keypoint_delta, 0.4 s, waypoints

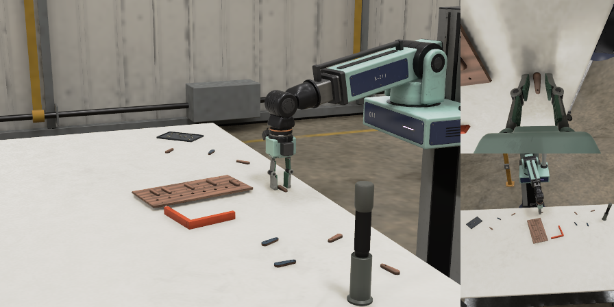R 137 585 1878, 0 100 0, 91 0 41, 30. Base. Camera 601, 0 26 97, 100 1 0

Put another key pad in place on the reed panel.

R500500500527500512473500488 B500500500
